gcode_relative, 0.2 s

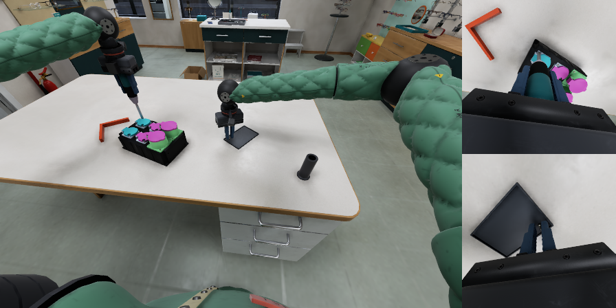R 742 90 25, 0 0 -100, -43 90 0, 11. L 743 486 218, 0 1 -100, -1 -100 -1, 36. Base. Camera 143 14 526, 69 8 -72, 12 -99 0

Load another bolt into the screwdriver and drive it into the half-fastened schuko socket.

T2 G91 G1 X0.2 Y0.0 Z-1.1 A0.0 B0.0 C0.0 S29.1
